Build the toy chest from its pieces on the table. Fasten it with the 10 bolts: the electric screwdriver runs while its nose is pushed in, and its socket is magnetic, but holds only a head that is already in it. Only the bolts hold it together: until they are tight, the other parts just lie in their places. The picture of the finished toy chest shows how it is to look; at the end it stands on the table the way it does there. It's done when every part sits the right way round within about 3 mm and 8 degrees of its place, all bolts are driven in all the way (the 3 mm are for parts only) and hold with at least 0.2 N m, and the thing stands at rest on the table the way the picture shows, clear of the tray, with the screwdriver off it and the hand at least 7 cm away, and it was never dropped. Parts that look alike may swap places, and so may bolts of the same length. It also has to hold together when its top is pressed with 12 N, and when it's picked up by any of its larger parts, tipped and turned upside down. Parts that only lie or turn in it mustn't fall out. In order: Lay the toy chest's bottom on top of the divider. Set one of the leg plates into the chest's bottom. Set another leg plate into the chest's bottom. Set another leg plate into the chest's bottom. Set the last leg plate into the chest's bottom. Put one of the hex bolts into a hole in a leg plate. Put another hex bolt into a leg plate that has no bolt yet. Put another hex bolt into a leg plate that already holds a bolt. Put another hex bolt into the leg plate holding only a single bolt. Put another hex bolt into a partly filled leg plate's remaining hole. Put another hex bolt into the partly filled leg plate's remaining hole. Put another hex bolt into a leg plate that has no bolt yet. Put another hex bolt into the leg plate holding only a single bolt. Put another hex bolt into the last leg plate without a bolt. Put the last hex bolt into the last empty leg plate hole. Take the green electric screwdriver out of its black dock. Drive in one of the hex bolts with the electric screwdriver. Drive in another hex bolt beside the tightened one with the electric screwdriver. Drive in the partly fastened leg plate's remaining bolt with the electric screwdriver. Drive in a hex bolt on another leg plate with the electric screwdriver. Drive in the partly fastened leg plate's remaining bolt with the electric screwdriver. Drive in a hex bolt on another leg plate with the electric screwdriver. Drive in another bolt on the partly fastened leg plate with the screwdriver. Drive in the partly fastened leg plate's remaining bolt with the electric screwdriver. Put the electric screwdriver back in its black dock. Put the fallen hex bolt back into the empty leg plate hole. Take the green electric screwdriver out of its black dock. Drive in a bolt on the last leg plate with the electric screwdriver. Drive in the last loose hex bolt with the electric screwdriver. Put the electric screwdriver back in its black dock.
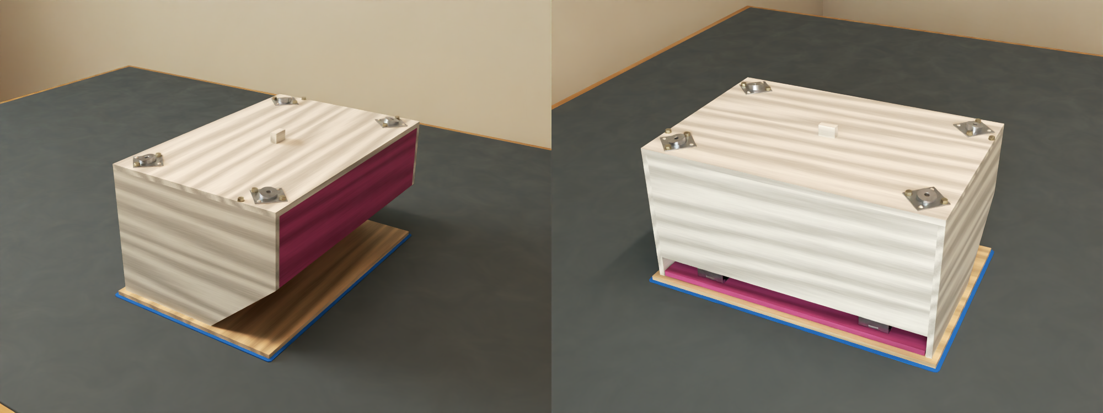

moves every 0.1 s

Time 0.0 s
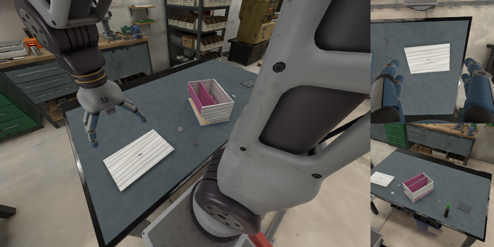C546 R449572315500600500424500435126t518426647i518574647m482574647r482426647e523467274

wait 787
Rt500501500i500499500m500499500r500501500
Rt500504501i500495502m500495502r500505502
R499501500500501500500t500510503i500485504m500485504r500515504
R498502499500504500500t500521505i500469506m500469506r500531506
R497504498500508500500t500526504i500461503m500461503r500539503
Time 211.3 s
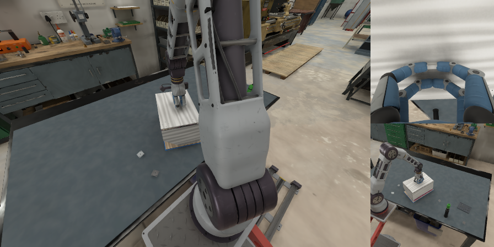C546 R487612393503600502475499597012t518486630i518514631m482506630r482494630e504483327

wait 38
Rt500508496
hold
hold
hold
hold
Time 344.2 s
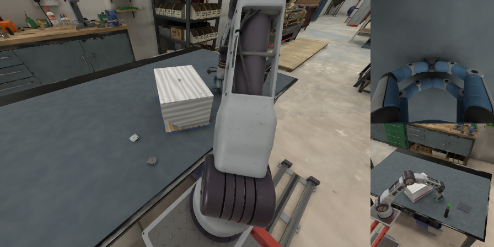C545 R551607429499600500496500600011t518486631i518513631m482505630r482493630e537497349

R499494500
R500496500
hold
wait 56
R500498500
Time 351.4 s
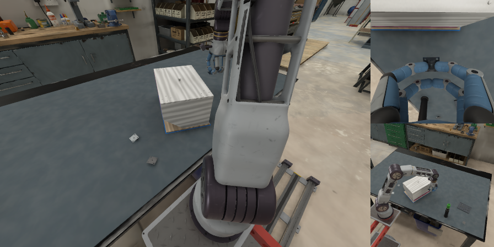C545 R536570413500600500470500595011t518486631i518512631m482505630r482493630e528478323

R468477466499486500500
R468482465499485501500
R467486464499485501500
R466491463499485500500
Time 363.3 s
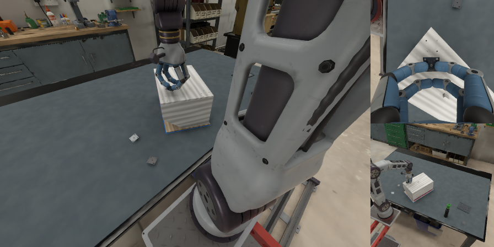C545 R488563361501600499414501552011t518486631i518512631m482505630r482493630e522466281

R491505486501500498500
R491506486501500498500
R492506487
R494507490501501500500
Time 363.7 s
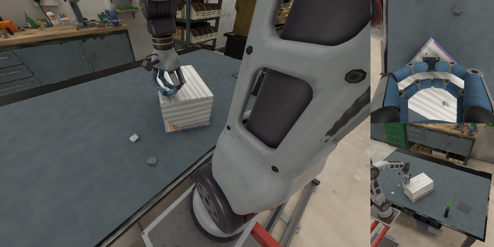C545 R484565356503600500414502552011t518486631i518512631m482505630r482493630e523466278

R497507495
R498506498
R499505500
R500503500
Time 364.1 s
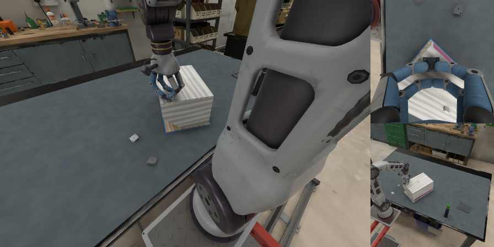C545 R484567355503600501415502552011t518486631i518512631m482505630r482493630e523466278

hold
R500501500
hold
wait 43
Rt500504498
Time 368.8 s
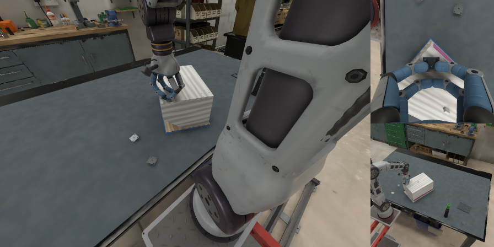C545 R484568355503600500415502552011t518486631i518512631m482505630r482493630e522466279

hold
hold
R500501500
R500503500
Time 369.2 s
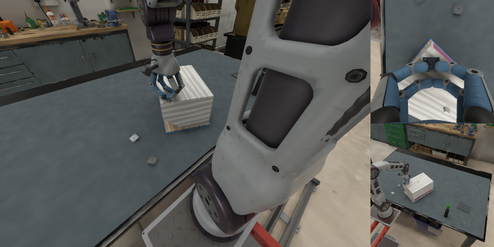C545 R484568355503600500415502552011t518486631i518512631m482505630r482493630e522466279

R500504500e500504500
R500503500
hold
hold
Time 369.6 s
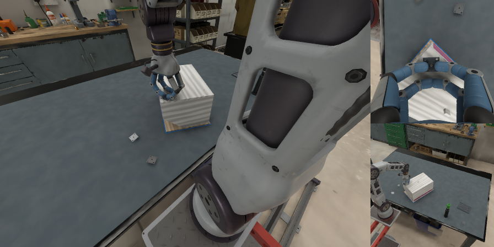C547 R481567350502600500415502553010t518486631i518512631m482505629r482494629e519465274

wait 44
Rt500503498i500495498m500498499
Rt500501500i500498500m500499500r500501500
Rt500499500i500501500m500501500r500499500
hold
Rt500498500i500502500m500501500r500499500
Rm500501500r500499500
Rt500497500i500504500m500503500r500497500
Rt500494500i500506500m500510500r500490500
Ri500507500m500513501r500488501
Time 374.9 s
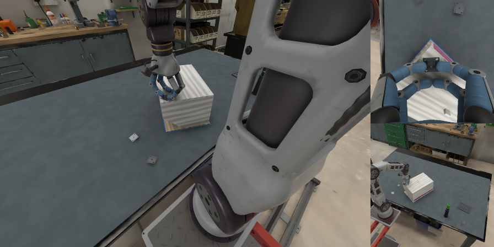C547 R481567350503600500415502553019t518482631i518516631m482509630r482490630e519465274

Rt500498500i500504500
hold
hold
Rm500501500r500499500
hold
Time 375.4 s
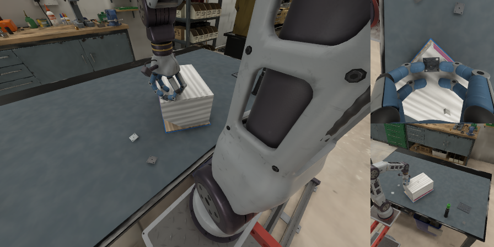C547 R481567350503600500415502553025t518480631i518520631m482520631r482480631e519465274

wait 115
R500498499
R500495499500499499500
R500491499500498499500
R496489498500495500500
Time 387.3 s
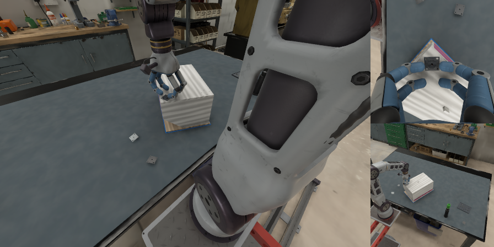C547 R481564350503600500414503551025t518480631i518520631m482520631r482480631e520465273

R490488496501489500500
R481490493501481500500m500501500r500499500
R472493488500472500500
R464499484500466500500t500499500i500501500m500502500r500499500
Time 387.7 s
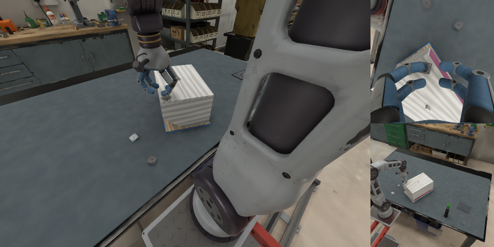C547 R472561346503600502403502523025t518479631i518520631m482520631r482480631e520465272

R459504483501464500500r500499500
R456510482501463501500i500502500r500499500
R456517481500463501500t500499500r500499500
R458525482500464500500t500499500m500501500r500498500
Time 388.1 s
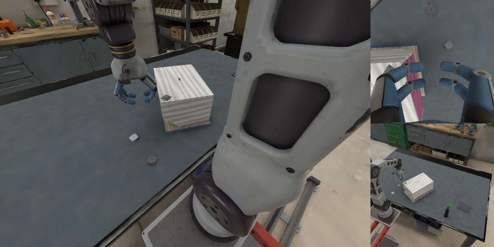C547 R455566339501600505404502472028t518478631i518522631m482522631r482478631e517465275

R461531484501466500500r500499500
R466537486501470501500t500499500m500501500r500499500
R471542488500474501500
R477545490500480501500
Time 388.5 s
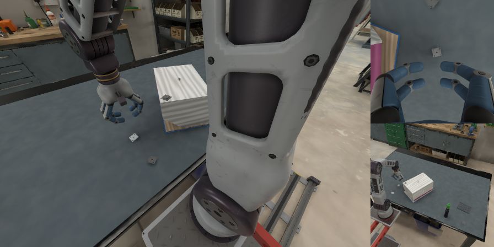C547 R441581334500600506423503437029t518477631i518522631m482523631r482477631e507467281

R484545492500485501500
R491539494500491501500
R496531497500495500500
R498521498
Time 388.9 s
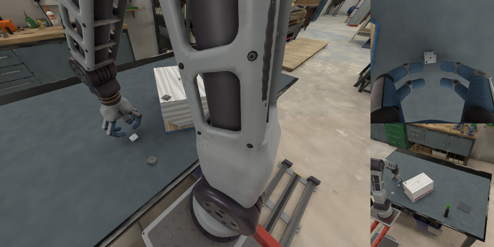C547 R438596332499600506431503428029t518477631i518522631m482523631r482477631e497469287

R499513499
R500506500
hold
hold
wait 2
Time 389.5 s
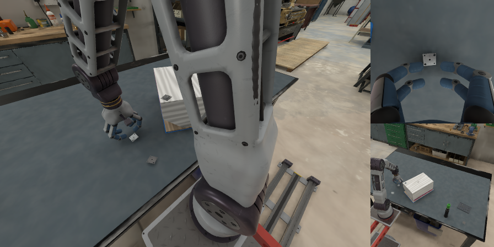C547 R438598332498600506431503428029t518477631i518522631m482523631r482477631e494470289

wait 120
R500502500
R500505501
R499510501
R499513501
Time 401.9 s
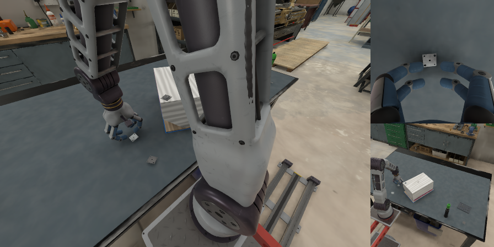C547 R437601332499600506431503428029t518477631i518522631m482523631r482477631e493471290

R500513501
R500510501
R500506500
R499504500
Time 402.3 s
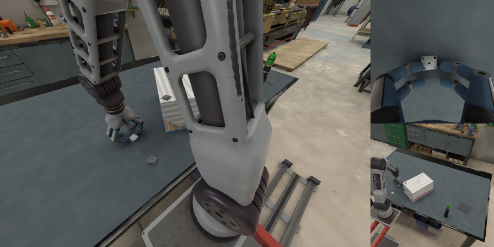C547 R437604332498600506431503428029t518477631i518522631m482523631r482477631e491472292

R500503500
R500503501
R501502500
R501502500
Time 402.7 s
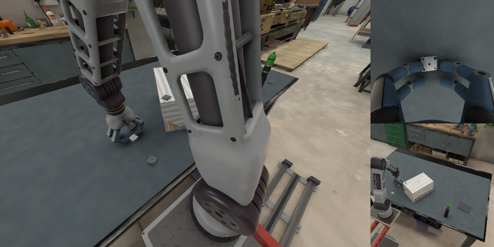C547 R437605332499600506431503428029t518477631i518522631m482523631r482477631e490472292

R501502500
R501502502
R501502502
hold
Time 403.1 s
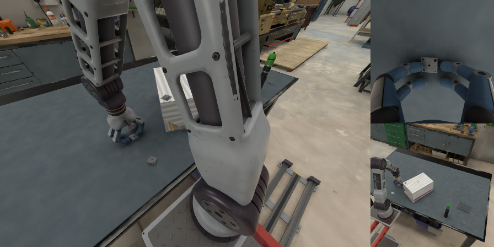C547 R438606333499600506431503428029t518477631i518522631m482523631r482477631e489473293

R500502500
R500502501
R500502501
R501501501t500502500i500498500m500498500r500502500
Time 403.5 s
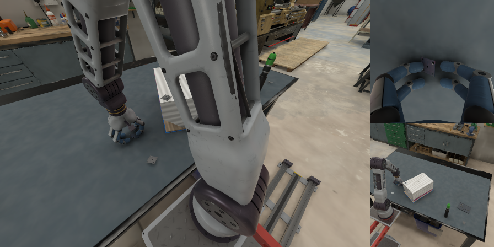C547 R438607333498600506431503428029t518477631i518522631m482523631r482477631e489473293

R501501501t500502499i500497499m500497499r500503499
R502500502t500504498i500494497m500494497r500506497
R502500502r500505498
R502500502t500503499i500495498m500495498r500504498
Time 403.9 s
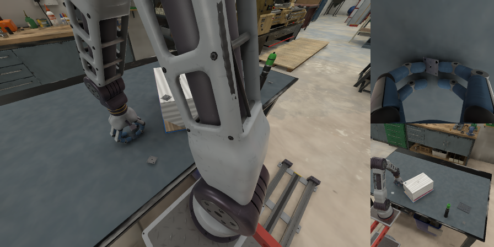C547 R438607334498600506431503428020t518481629i518517628m482517628r482483629e489473293

R502500502t500503499i500496499m500496499r500504499
R502499502t500504499i500496499m500496499r500504499
R503498502t500504499i500495499m500495499r500505499
R503496503t500499502i500503503m500503503r500497503
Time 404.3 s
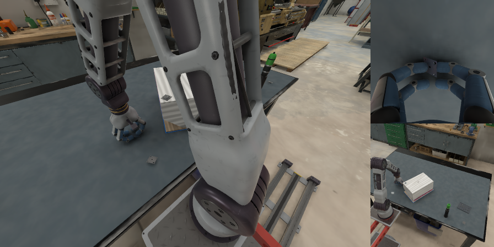C547 R439607334498600506431503428011t518485628i518512628m482512627r482487627e490473294

R503495503
R503495504
R504496504
R505497505i500501500
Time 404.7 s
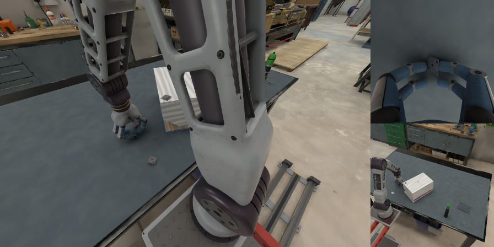C547 R441605336498600506431503428018t518483630i518517631m482517631r482483631e492472293

R505498505
R506499506
R506499506
R506499506t500499500i500501500m500501500r500499500
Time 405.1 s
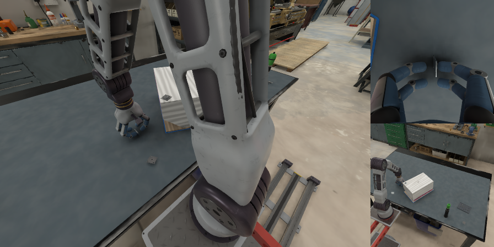C547 R443604338498600506431503428019t518483630i518517631m482517631r482483631e493472294

R506499506
R506500506i500501500m500501500
R505500505t500499500i500501500m500501500r500499500
R504499504m500501500
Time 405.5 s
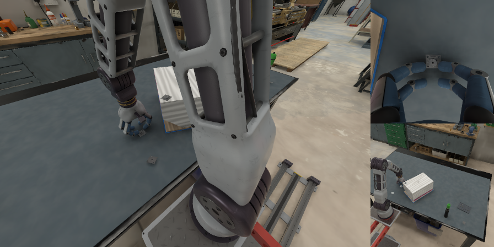C547 R445604341498600506431503428021t518482630i518518631m482518631r482482631e494472294

R503497503
R502495502
hold
R500498500
